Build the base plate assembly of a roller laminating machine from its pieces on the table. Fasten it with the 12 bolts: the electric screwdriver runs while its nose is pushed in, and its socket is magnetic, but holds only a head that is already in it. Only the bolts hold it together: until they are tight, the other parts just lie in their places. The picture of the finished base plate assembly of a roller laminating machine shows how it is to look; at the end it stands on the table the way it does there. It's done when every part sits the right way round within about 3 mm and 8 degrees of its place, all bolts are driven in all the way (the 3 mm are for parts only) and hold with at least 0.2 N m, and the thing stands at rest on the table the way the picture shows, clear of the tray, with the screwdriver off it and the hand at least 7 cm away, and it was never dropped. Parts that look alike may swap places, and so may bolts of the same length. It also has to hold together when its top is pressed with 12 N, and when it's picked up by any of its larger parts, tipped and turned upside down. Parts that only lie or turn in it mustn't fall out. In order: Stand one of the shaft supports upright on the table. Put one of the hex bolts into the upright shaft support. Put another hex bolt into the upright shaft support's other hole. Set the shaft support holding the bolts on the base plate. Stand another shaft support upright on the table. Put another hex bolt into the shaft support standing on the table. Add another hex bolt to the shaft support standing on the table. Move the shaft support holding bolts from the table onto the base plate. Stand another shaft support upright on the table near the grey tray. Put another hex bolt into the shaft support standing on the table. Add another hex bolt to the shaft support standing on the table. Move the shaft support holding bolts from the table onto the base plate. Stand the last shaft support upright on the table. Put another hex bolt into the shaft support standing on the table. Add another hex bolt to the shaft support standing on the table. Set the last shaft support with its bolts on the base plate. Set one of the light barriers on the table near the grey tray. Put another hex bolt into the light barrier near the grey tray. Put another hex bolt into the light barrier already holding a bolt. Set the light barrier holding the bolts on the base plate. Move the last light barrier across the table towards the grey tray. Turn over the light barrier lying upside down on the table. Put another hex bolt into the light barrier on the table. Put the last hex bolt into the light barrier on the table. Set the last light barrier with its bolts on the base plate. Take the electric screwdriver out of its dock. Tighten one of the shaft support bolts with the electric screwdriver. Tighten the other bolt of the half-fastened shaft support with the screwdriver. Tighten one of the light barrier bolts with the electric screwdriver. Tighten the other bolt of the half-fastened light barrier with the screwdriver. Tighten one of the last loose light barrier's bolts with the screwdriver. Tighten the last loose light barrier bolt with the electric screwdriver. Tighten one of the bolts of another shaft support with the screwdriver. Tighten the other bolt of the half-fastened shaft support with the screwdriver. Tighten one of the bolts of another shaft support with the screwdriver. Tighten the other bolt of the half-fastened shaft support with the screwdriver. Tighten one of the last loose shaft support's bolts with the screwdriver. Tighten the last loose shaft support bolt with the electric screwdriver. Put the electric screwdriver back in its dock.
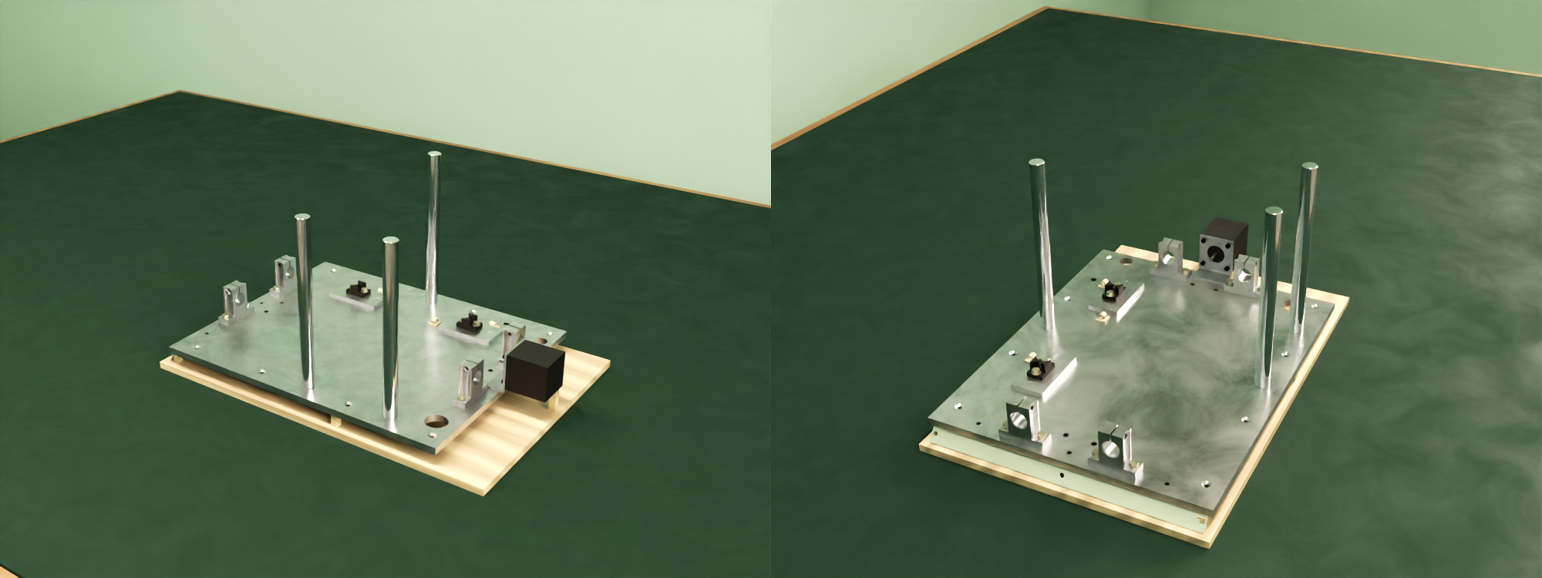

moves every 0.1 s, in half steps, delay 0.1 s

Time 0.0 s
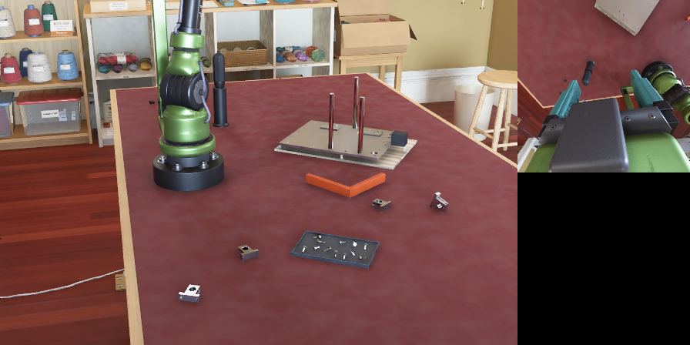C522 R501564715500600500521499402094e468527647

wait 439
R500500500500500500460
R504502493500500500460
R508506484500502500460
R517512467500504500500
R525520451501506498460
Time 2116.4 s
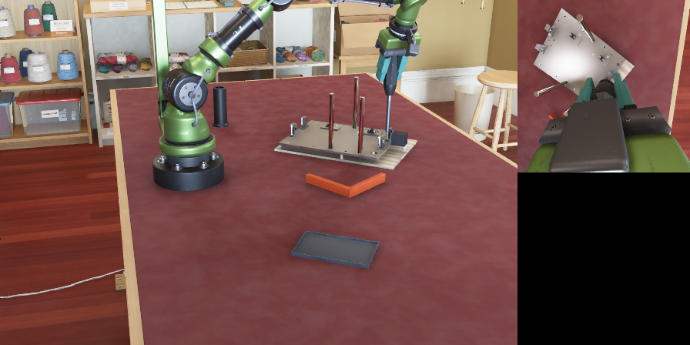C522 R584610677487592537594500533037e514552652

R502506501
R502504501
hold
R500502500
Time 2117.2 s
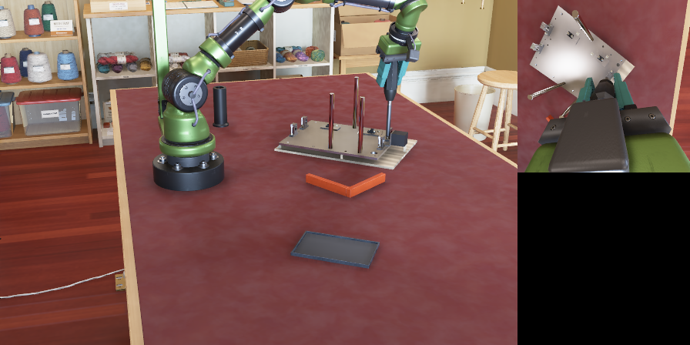C522 R584612678488592537594500533037e514553652

R499500502
R497500500
hold
R498500499
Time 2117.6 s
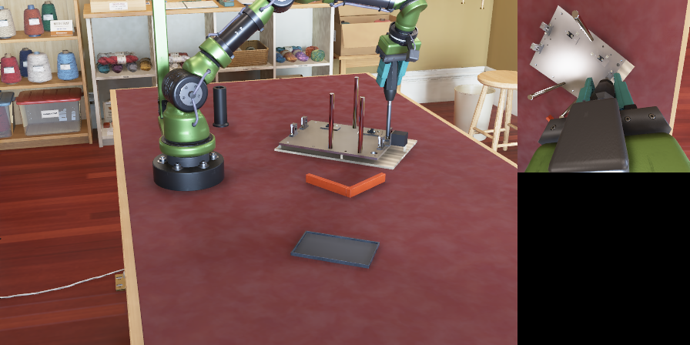C522 R584612678488592536594499533037e514552652

R501500498
hold
R501500498
R501500498
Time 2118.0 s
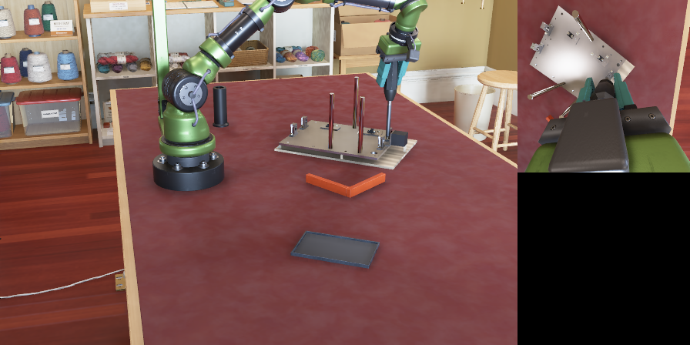C522 R584612678487592537594500533037e514553652

hold
hold
hold
hold
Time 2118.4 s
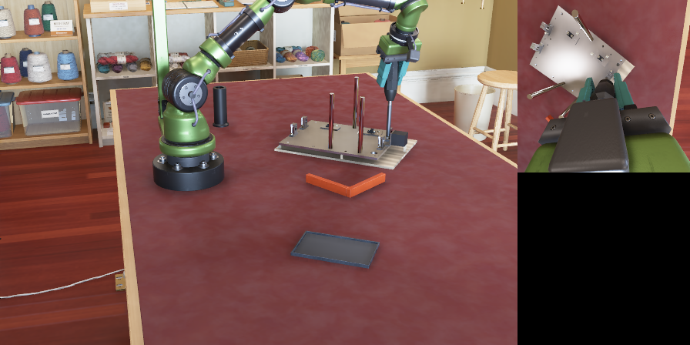C522 R584612678487592537594499533037e514553652

R500502500
hold
R498504499
hold
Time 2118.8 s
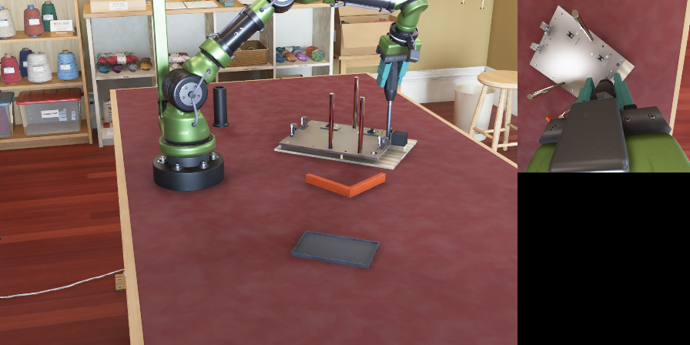C522 R584612678488592537594499533037e514553652

hold
R500502500
hold
hold
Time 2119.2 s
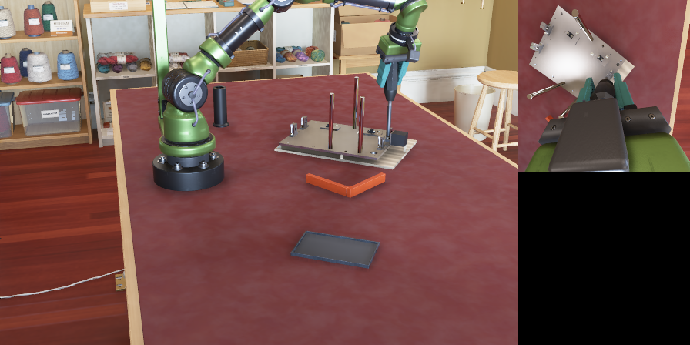C522 R584612677488592537594499533037e514553652

hold
hold
hold
hold
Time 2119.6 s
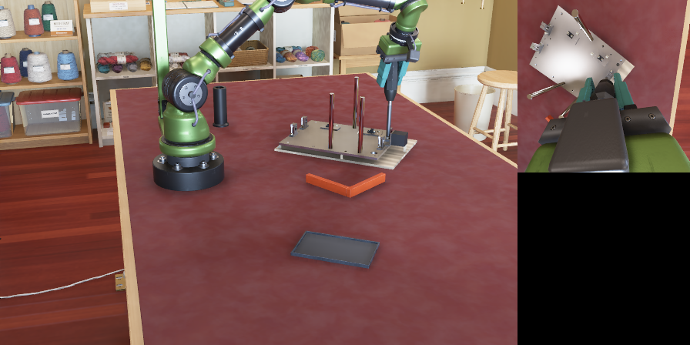C522 R584612677488592537594499533037e514553652

hold
hold
hold
hold
